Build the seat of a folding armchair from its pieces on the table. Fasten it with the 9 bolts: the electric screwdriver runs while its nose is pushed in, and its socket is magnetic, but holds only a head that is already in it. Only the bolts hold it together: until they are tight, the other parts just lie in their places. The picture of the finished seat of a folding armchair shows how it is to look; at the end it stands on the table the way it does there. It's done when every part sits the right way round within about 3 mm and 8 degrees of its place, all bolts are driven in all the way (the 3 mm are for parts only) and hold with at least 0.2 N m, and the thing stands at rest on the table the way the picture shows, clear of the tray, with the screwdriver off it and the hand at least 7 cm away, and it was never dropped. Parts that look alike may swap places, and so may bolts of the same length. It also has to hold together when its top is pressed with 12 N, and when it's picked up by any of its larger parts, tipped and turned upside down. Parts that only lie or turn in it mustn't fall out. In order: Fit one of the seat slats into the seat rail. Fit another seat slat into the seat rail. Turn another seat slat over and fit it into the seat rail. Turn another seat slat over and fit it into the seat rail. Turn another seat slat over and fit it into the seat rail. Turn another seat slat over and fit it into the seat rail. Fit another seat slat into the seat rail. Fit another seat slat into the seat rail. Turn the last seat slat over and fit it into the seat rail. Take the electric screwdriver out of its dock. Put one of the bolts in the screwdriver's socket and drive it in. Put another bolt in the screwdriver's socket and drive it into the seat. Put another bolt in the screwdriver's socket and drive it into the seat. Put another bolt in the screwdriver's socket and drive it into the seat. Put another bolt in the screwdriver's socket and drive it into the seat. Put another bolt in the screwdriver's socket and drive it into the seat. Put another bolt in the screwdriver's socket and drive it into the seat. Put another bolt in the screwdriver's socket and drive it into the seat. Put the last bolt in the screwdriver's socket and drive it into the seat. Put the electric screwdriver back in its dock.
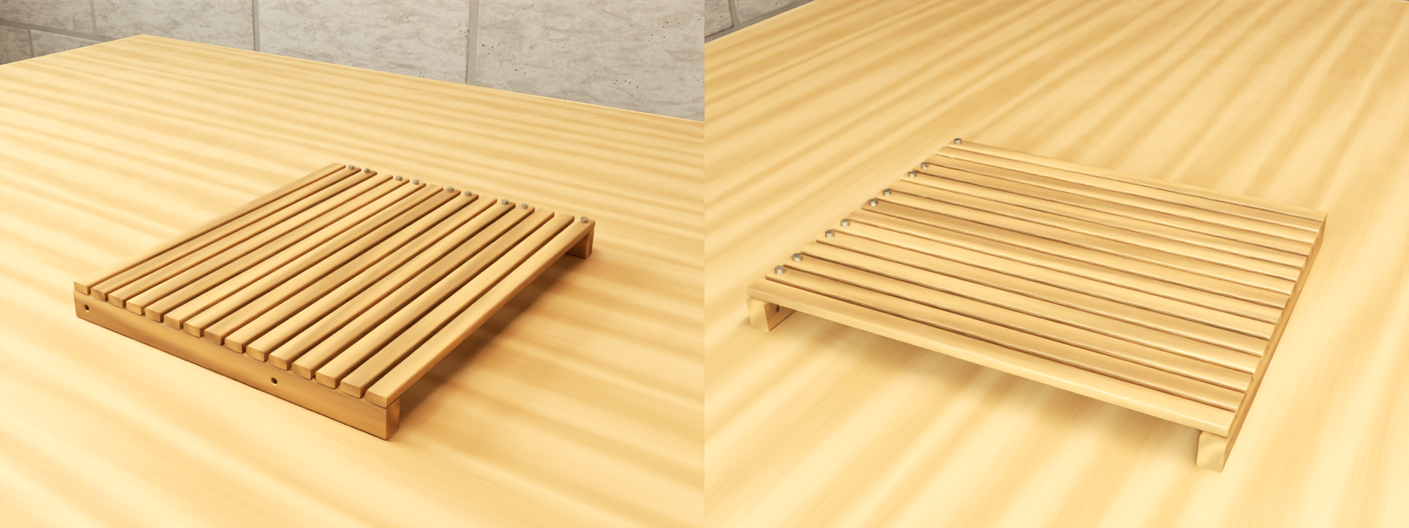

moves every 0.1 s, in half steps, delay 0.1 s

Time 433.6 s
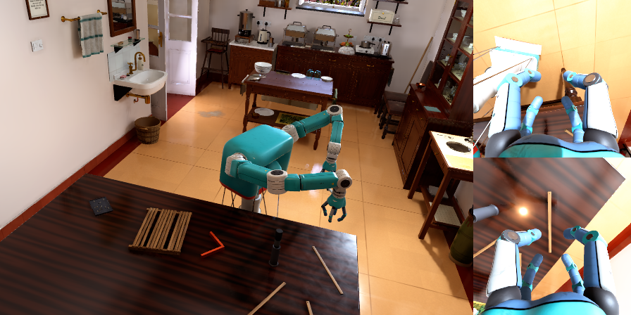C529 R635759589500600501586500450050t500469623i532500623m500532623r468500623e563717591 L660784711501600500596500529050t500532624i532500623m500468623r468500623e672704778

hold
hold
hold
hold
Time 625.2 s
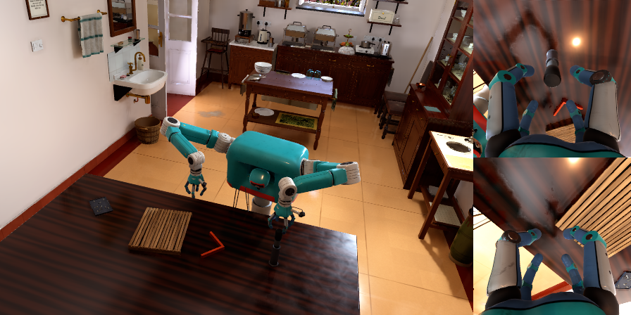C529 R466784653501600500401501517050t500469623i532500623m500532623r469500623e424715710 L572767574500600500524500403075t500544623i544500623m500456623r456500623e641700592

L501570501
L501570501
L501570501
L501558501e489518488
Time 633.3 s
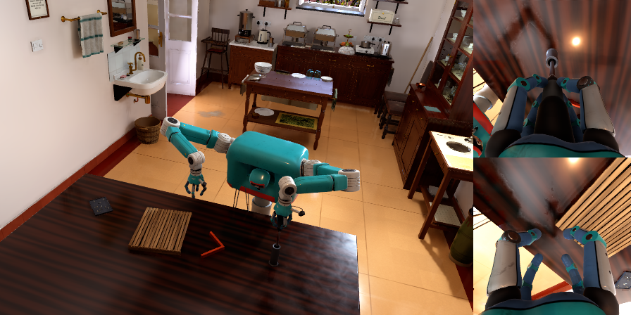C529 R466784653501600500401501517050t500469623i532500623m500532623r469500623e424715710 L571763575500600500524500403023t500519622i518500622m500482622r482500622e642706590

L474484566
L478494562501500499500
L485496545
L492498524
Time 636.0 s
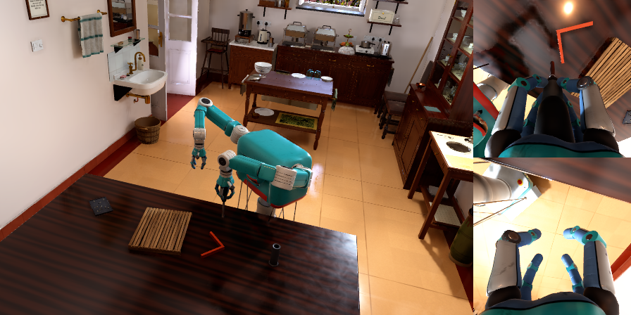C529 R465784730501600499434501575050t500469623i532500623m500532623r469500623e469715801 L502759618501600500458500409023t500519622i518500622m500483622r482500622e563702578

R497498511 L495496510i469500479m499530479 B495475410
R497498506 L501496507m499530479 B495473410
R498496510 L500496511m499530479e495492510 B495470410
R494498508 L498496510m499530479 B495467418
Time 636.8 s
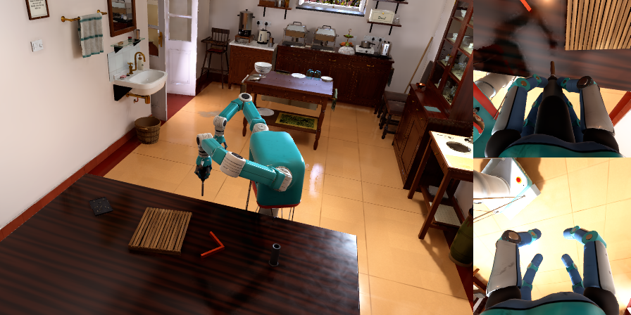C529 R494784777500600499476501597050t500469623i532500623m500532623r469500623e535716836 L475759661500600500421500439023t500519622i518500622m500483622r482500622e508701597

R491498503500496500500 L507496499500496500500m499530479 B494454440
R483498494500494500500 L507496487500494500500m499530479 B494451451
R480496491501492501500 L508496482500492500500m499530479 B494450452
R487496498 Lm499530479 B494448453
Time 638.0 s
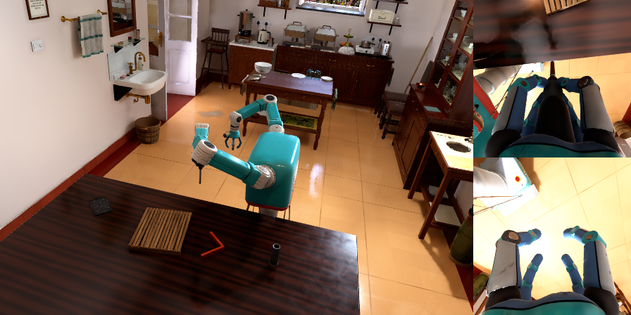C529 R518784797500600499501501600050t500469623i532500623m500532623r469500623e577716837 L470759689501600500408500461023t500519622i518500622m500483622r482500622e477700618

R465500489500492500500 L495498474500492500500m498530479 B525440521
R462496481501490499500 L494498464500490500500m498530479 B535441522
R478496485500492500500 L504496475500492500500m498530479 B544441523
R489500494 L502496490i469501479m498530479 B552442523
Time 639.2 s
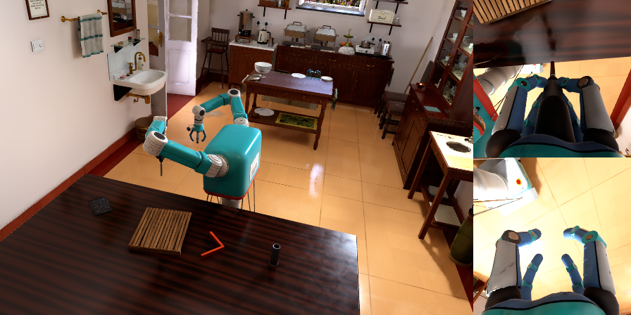C529 R452784813500600499497501600050t500469623i532500623m500532623r469500623e510716856 L409759703501600499410500457023t500519622i518500622m500483622r482500622e416700631

R502496493 L503494494i469501479m497530479r532501477 B551452525
R503498494 L502496493500498500500i469501479m497530479r533501477 B544453525
R503496494 L502496493i469501479m497530479r533501477 B534454525
R503496494 L503494494i469501479m497530479r533501477 B524454525
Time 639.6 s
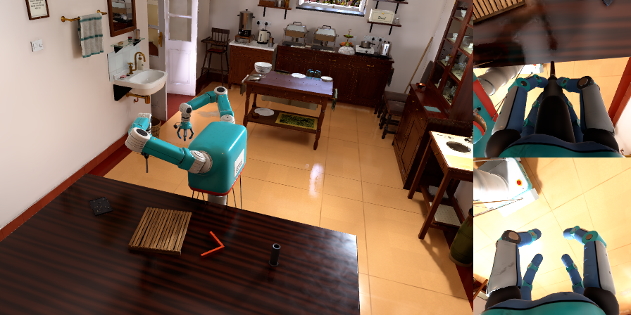C529 R431784819500600499497501600050t500469623i532500623m500532623r469500623e488716862 L388759709501600499410500457023t500519622i518500622m500483622r482500622e396700637

R504496493501498501500 L506494495i469501480m497530480r533501477 B514454525
R503496494 L506494495i469501480m497530480r533501477 B506454527
R499496493500498500500 L505494490i469501479m497530479r533501477 B503454532
R497496491 L503494489i469501479m497530479r533501477 B504456524
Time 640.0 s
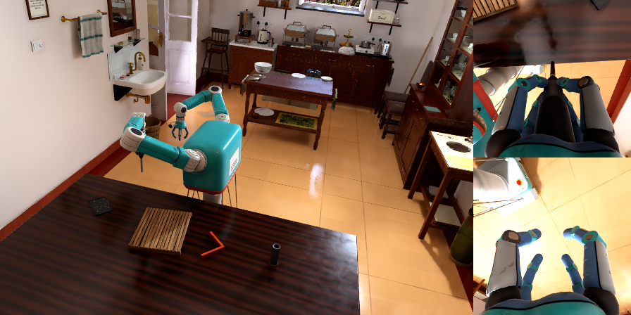C529 R421784818500600499492501600050t500469623i532500623m500532623r469500623e476716864 L383759707501600499411500454023t500519622i518500623m500483622r482500622e393700635

R503498500500502500500 L500498500i469501479m497530479r533501477 B506457526
R496500496500498500500 L503498494500498500500i469501479m497530479r533501477 B507457546
R478496474500492500500e465494486 L511496465500492500500i470501479m497529479r533501477 B509458564
R466494461500488500500 L514496448500488500500i470501479m497529479r533501477 B510460571
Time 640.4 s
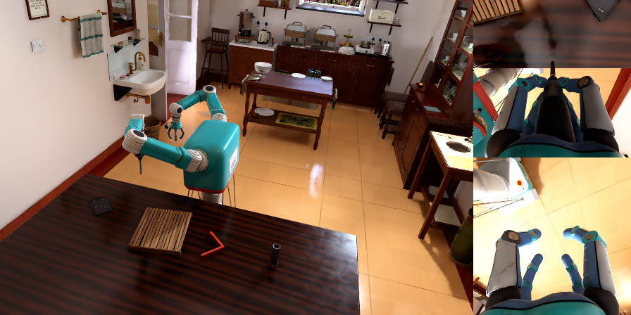C529 R415784815500600499487501599050t500469623i532500623m500532623r469500623e466717864 L382759701501600499414500449023t500519622i517500622m500483622r481500622e397700630

R467498465500488500500 L510496455500488500500i470501479m497529479r533501476 B511461582
R473498468500490500500 L511494462500490500500t499477487i470501479m497529479r533501476 B511463592
R478496465500492500500 L517494462500492500500i470501479m497529479r533501476 B512465598
R484496466500494500500 L515496466500494500500i470501479m497529479r533501476e526496472 B512469601
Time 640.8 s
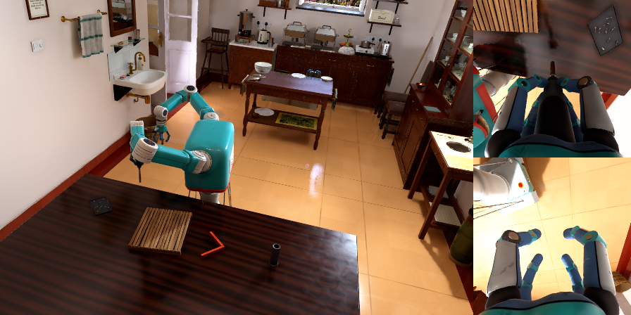C529 R392784796501600499464501593050t500469623i532500623m500532623r469500623e431716855 L387759678501600500429500430023t500519622i517500622m500483622r482500622e414701611

R489498471499494501500 L511496471500494500500i470501479m497529479r533501476 B512471606
R495498474499496501500 L513494476t499477486i470501479m497529479r533501476 B512474608
R501498477501498501500 L512496478500496500500t499477486i470501479m497529479r533501476 B512478608
R502496479501498501500 L509496480i470501480m497529480r533501477 B512481609
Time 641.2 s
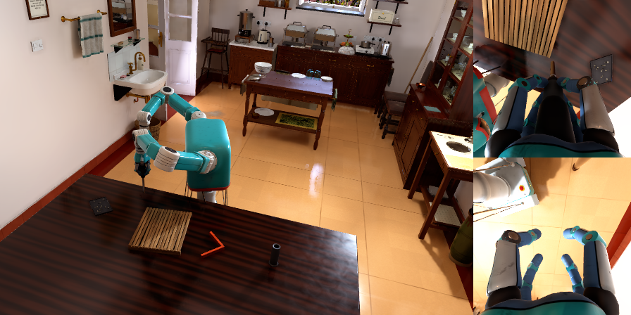C529 R373784773501600499443501582050t500469623i532500623m500532623r469500623e393716837 L396759657501600500447500415023t500519622i517500622m500483622r482500622e442701596

R505496482500498500500 L509496483i470501480m497529480r533501477 B513485610
R506496486 L507494487i470501480m497529480r533501477 B513488605
R507498493500502500500 L502496490499502499500t499477486i470501480m497529480r533501476 B513491600
R510498502500504500500 L496496496500504500500t499477486i470502480m497529480r533501476 B513495592
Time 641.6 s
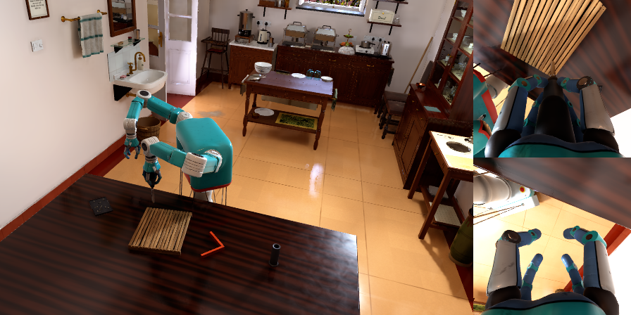C529 R360784742501600500424501564050t500469623i532500623m500532623r469500623e360716809 L412759636501600500471501404023t500519622i517500622m500483622r482500622e473702591

R510498510500506500500 L490496498500506500500t499477486i470502480m496529480r533501476 B513498584
R509496516500506500500 L486494500499506501500t499477486i470502480m496529480r533501476 B513500575
R508496520500506500500 L482494501499508501500t499477486i470502480m496529480r533502476 B512503565
R506496521500508500500 L479496501500508500500t499477486i470502480m496529480r533502476 B511505555
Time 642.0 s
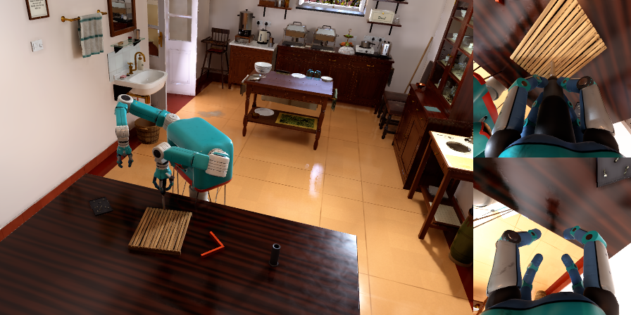C529 R355784714501600500411501546050t500469623i532500623m500532623r469500623e339716783 L430759622501600500493500400023t500519622i517500622m500483622r482500622e497703595

R504498524500510500500 L477496502500508500500t499477486i470502480m496529480r533502476 B510507544
R501498530500510500500 L472496505500510500500t499477486i470502480m496528480r533502476 B508509533
R500498533500510500500 L469494505500510500500t499477486i471502480m496528480r533502476 B506510521
R500496535500510500500 L469494505500510500500t499477486i471502480m496528480r533502476 B505512511
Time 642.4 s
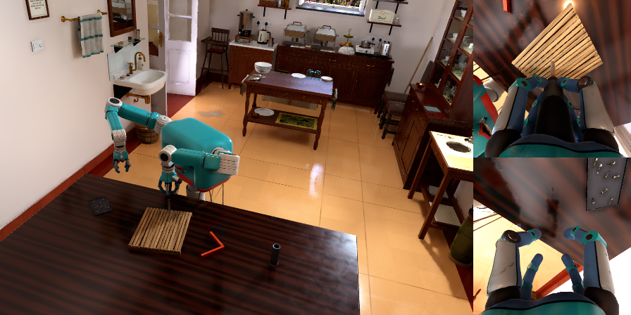C529 R354784701501600500408501538050t500469623i532500623m500532623r469500623e328716767 L436759616501600500501500400023t500519622i517500622m500483622r482500622e506702599

R500496533500510500500 L471494508499510501500t499477486i471502480m496528480r533502476 B503512504
R499496528500508500500 L476494506499508501500t499477486i471502480m496528480r533502476
R501498524500506500500 L481496507500506500500t499477486i471502480m496528480r533502476
R501496516 L489496505500504500500t499477486i471502480m496528480r533502476
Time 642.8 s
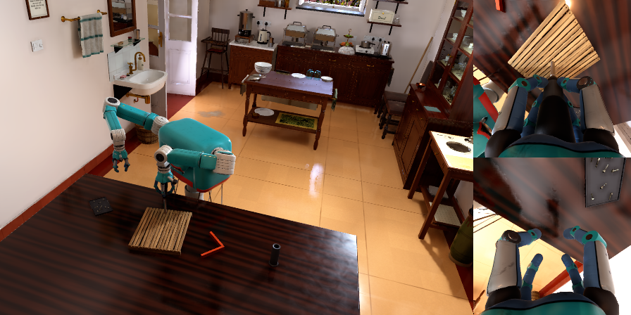C529 R353784704501600500409501542050t500469623i532500623m500532623r469500623e326715770 L431759615501600500497500400023t500519622i517500622m500483622r482500622e501702599

Lt499477486i471502480m496528480r533502476
L503496500t499477486i471502480m496528480r533502476
R501498499 Lt499477486i471502481m496528481r533502476
Lt499477486i471502481m496528481r533502476
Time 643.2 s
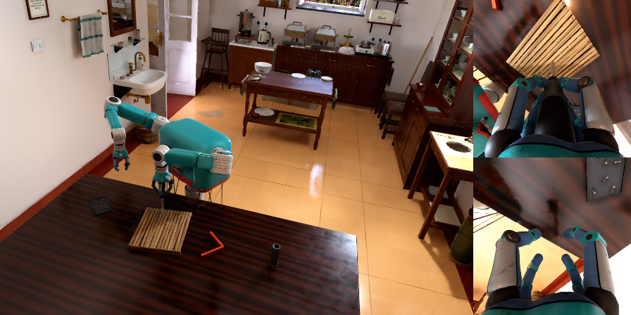C529 R353784706501600500410501544050t500469623i532500623m500532623r469500623e326715772 L429759616501600500494500400023t500519622i517500622m500483622r482500622e499702598

Lt499477486i471502481m496528481r533502476
Lt499477486i471502481m496528481r533502476
L501496501t499477486i471502481m496528481r533502476 B500500500
Lt499477486i471502481m496528481r533502476
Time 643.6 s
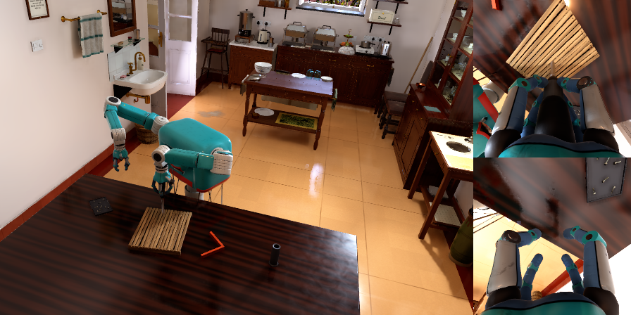C529 R353784706501600500410501544050t500469623i532500623m500532623r469500623e326715772 L429759616501600500494500400023t500519622i517500622m500483622r482500622e499702598

R500498500 Lt499477486i471502481m496528481r533502476
Lt499477486i471502481m496528481r533502476
R503496503 Lt499477486i471502481m496528481r533502476
Lt499477486i471502481m496528481r533502476
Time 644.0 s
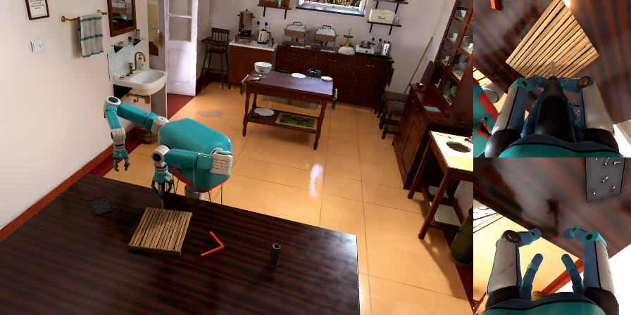C529 R352784706501600500410501544050t500469623i532500623m500532623r469500623e326715772 L428759615501600500494500400023t500519622i517500622m500483622r482500622e499702598

Lt499477486i471502481m496528481r533502476
Lt499477486i471502481m496528481r533502476
L503494503t499476486i471502481m496528481r533502476
Lt499476486i471502481m496528481r533502476
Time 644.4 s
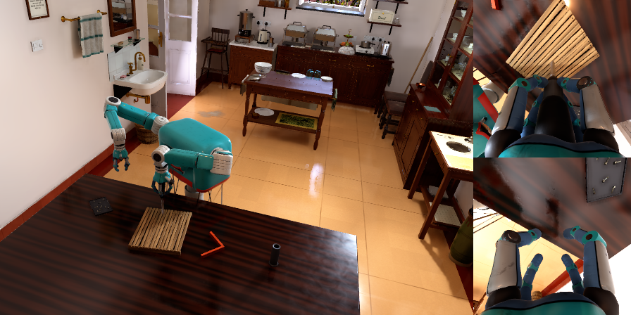C529 R353784706501600500410501544050t500469623i532500623m500532623r469500623e326715772 L429759616501600500494500400023t500519622i517500622m500483622r482500622e499702598

Lt499476486i471502481m496528481r533502476
Lt499477486i472502481m496528481r533502476
Lt499477486i472502481m495528481r533502476
Lt499476485i472503481m495528481r533502476
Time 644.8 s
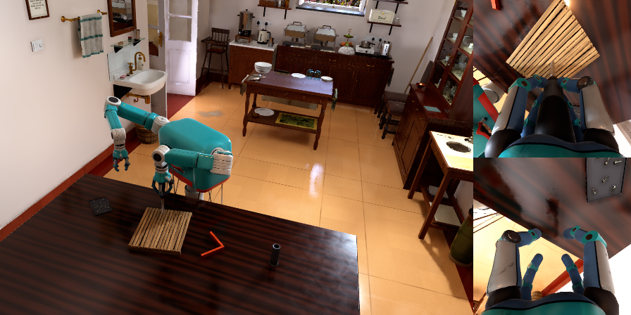C529 R353784706501600500410501544050t500469623i532500623m500532623r469500623e326715772 L429759616501600500494500400023t500519622i517500622m500483622r482500622e499702598

Lt499476486i472503482m495528482r533502476
Lt499477486i472503482m495528482r533502476
Lt499477486i472503482m495528482r533502476
Lt499476486i472503482m495528482r533502476
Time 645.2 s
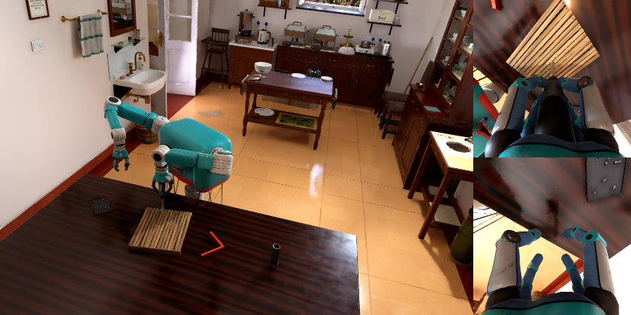C529 R353784706501600500410501544050t500469623i532500623m500532623r469500623e326715772 L429759616501600500494500400023t500519622i517500622m500483622r482500622e499702598

Lt499476486i472503482m495528482r533502476
Lt499476486i472503482m495528481r533502476
Lt499477486i472503482m495528481r533502476
Lt499477486i472503482m495527481r533502476
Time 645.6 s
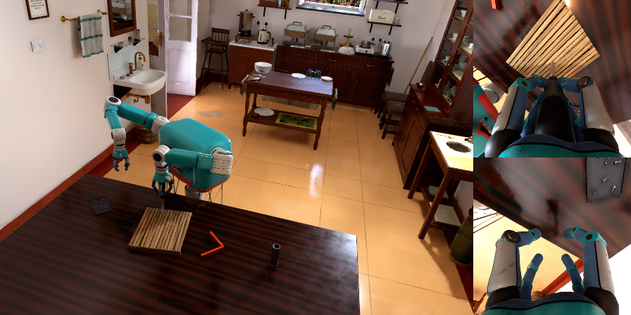C529 R353784706501600500410501544050t500469623i532500623m500532623r469500623e326715772 L429759616501600500494500400023t500519622i517500622m500483622r482500622e499702598

Lt499476486i472503482m495527482r533502476
Lt499476486i472503482m495527482r533503476
Lt499476486i472503482m495527482r533503476
Lt499477486i472503482m495527482r533503476
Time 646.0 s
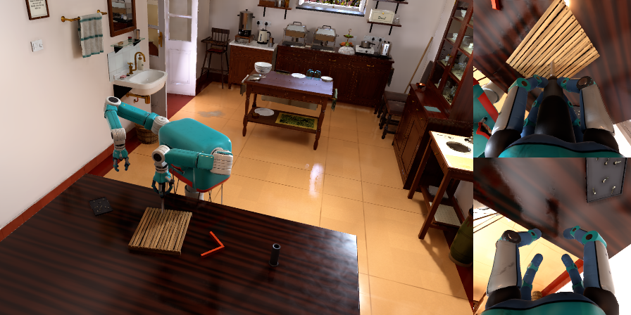C529 R353784706501600500410501544050t500469623i532500623m500532623r469500623e326715772 L429759616501600500494500400023t500519622i517500622m500483622r482500622e499702598

Lt499477486i472503482m495527482r533503476
Lt499476486i472503482m495527482r533503476
Lt499476485i472503482m495527481r533503475
Lt499476486i472503482m495527482r533503476
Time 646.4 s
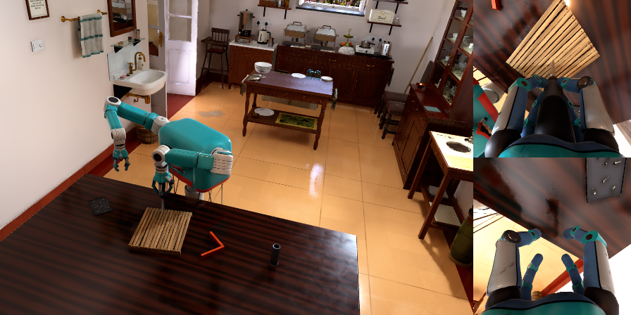C529 R353784706501600500410501544050t500469623i532500623m500532623r469500623e326715772 L429759616501600500494500400023t500519622i517500622m500483622r482500622e499702598

Lt499477486i472503482m495527482r533503476
Lt499477486i472503482m495527482r533503476
Lt499476486i472503483m495527482r533503476
Lt499476486i472503483m495527482r533503476
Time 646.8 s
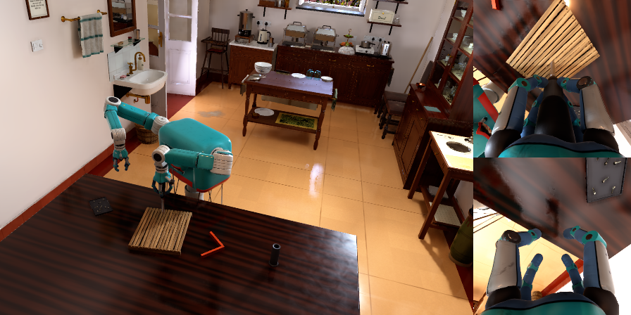C529 R353784706501600500410501544050t500469623i532500623m500532623r469500623e326715772 L429759616501600500494500400023t500519622i517500622m500483622r482500622e499702598

Rt500502500i498500500m500499500r502500500 Lt499476486i472503483m495527482r533503476
R495498491500488500500t500510500i489500500m500491500r511500500 L492496494t499477486i472503482m495527482r533503476
R487502477500472500500t500512500i487500500m500489500r513500500 L478498482500502500500t499477486i472503482m495527482r533503476
R476510457500452500500t500512500i487500500m500488500r513500500 L460504466501504501500t499476485i472503482m495527482r533503475
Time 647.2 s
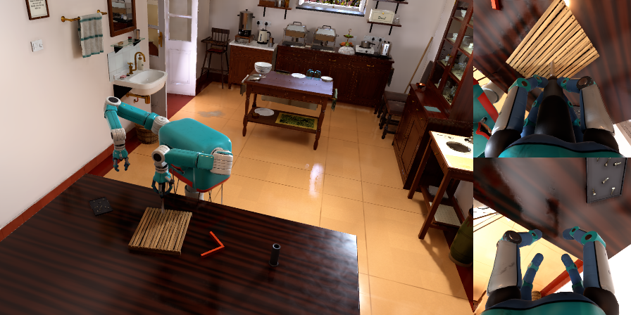C529 R352784705501600500409501541045t500472623i529500624m500530623r471500624e326716771 L428759615501600500494500400023t500519622i517500623m500483622r482500622e499703598

R466514441500432500500t500509500i491500500m500488500 L446508452501504501500t499476485i473503482m495527482r533503475
R460516431500420500500i494500499m500493500r507500499 L438510446501506501500t499477486i473503482m495527482r533503476
R455518427497416500500t500504500i495500500m500495500 L434508444500506503500t499477486i473503482m495527482r533503476
R455518424497416500500t500503499i494500498m500496498r505500498e499522438 L432508443500506503500t499476486i473503483m495527482r533503476
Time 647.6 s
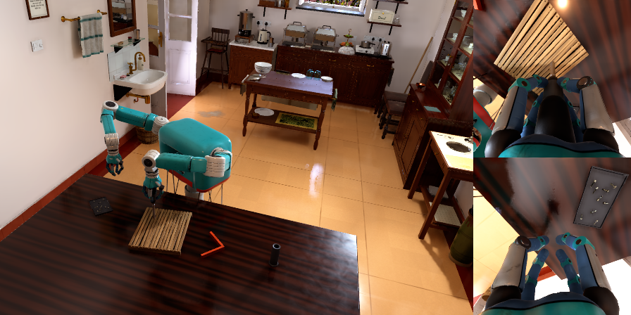C529 R345788693501600500400501496018t500485623i516500624m500517623r484500624e324720761 L417762606500600502491502400023t500519622i517500623m500483622r482500622e489706597

R455516424499414501500t500509496i487500494m500488494r512500494 L431508444500506503500t499476486i473503483m495527482r533503476
R457518425499414501500t500501500i499500500m500498500r501500500 L431508447500506503500t499477486i473503483m494527482r533503476
R458520427500414500500t500498501 L432508449499506501500t499477486i473503483m494527482r533503476
R460518428500416500500 L446506457499504501500t499476486i473503483m494527482r533503476
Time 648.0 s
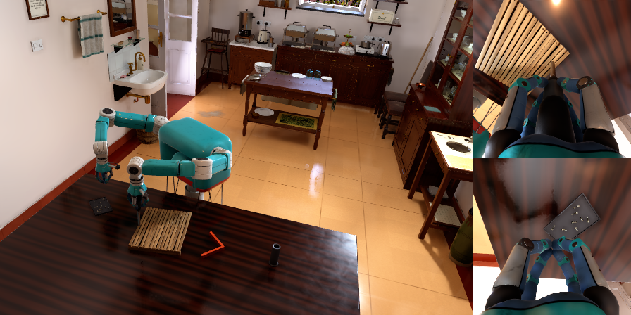C529 R336792676501600500422500437005t500491622i508500621m500509621r492500620e325726747 L402764593499600502486502401023t500519622i517500623m500483622r482500622e475711599

R461518430499420501500 L465502472499504501500t499476485i473503482m494527482r533503475
R470516445499434501500r499500501 L483498485t499476486i473503483m494527482r533503476
R480510464499454501500i501500500 L494496497t499477486i473504483m494527482r533503476
R489502483499474501500 Lt499477486i473504483m494527482r533503476
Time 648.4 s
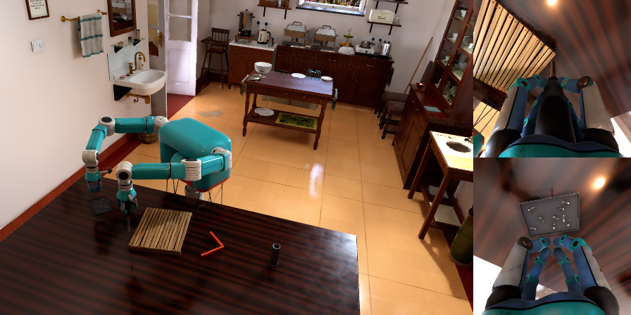C529 R327797661501600500469500405012t500487623i512500623m500512623r488500623e328733733 L393766586499600502484502401023t500519622i517500623m500483622r482500622e465715602

R497498494 Lt499476485i473504483m494526482r533503475
Lt499476485i473504483m494526482r533503475
Lt499476486i473504483m494526483r533503476
Lt499477486i473504483m494526483r533503476
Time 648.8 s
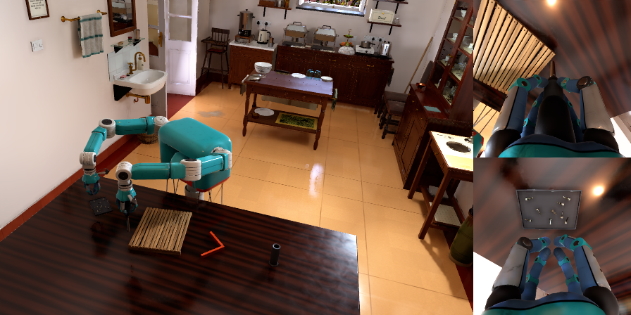C529 R326798658501600500480500402012t500487623i513500623m500512623r487500623e329734731 L393766586499600502484502401023t500519622i517500623m500483622r482500622e465715602

Lt499477486i473504483m494526483r533503476
Lt499476485i473504483m494526482r533503475
Lt499476485i473504483m494526482r533503475
Lt499477486i474504484m494526483r533503476
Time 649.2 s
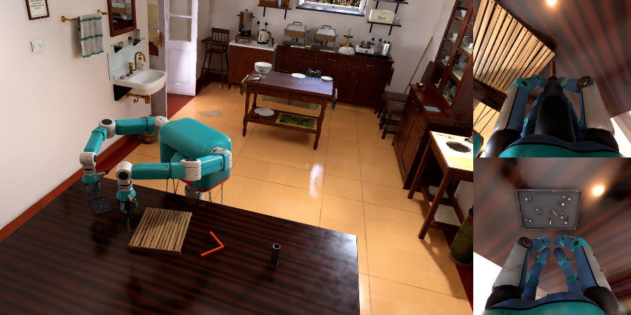C529 R326798659501600500480500402012t500487623i513500623m500512623r487500623e329734731 L393766586499600502484501401023t500519622i517500623m500483622r482500622e465715602

Lt499477486i474504483m494526483r533503476
Lt499476486i474504484m494526483r533503476
Lt499476485i474504483m494526482r533503475
Lt499476486i474504484m494526483r533503476
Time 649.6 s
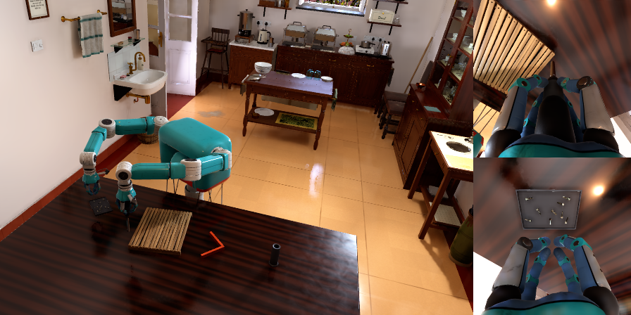C529 R326798659501600500479500402012t500487623i513500623m500512623r487500623e329734731 L393766586499600502484501401023t500519622i517500623m500483622r482500622e465715602

Lt499477486i474504484m494526483r533503476
Lt499477486i474504484m494526483r533503476
Lt499476485i474504483m494526483r533503475
Lt499476485i474504483m494526483r533503475
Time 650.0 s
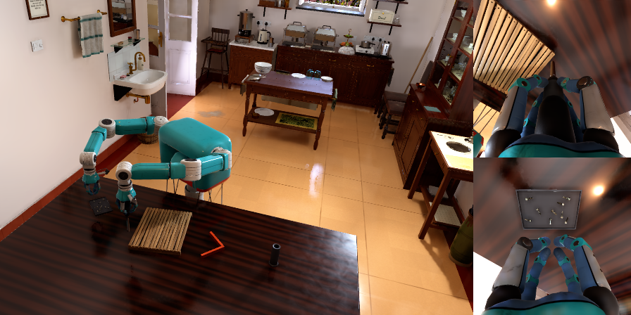C529 R326798659501600500479500402012t500487623i513500623m500512623r487500623e329734731 L393766586499600502484501401023t500519622i517500623m500483622r482500622e465715602

Lt499477486i474504484m494526483r533503476
Lt499477486i474504484m494526483r533504476
Lt499476486i474504484m494526483r533504476
Lt499476485i474504484m494526483r533504475
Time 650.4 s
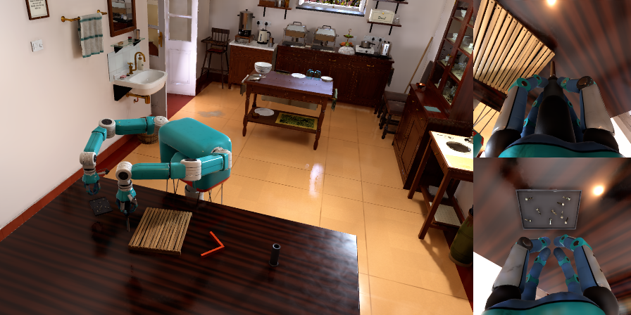C529 R326798659501600500479500402012t500487623i513500623m500512623r487500623e329734731 L393766586499600502484501401023t500519622i517500623m500483622r482500622e465715602

Lt499476485i474504483m493526483r533504475
Lt499477486i474504484m493526483r533504476
Lt499477486i474504484m493526483r533504475
Lt499476485i474504484m493526483r533504475
Lt499476485i474504484m493526483r533504475
Lt499477486i474504484m493526484r533504476
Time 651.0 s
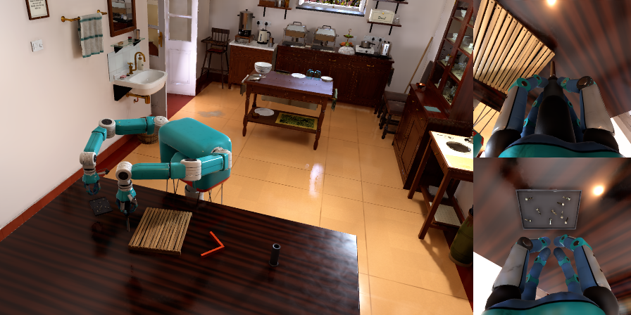C529 R326798659501600500479500402012t500487623i513500623m500512623r487500623e329734731 L393766586499600502484501401023t500519622i517500623m500483622r482500622e465715602

Lt499477486i474504484m493526483r533504475
Lt499476485i474504484m493526483r533504475
Lt499476485i474504484m493525483r533504475
Lt499476485i474504484m493525483r533504475
Lt499477485i474504484m493525483r533504475
Lt499477485i474504484m493525483r533504475
Lt499477486i475504484m493525483r533504475
Lt499477486i475505484m493525483r533504475
Lt499477486i475505484m493525483r533504475
Lt499477486i475505484m493525483r533504475
Lt499477486i475505484m493525483r533504475
Lt499477486i475505484m493525483r533504475
Lt499477486i475505484m493525483r533504475
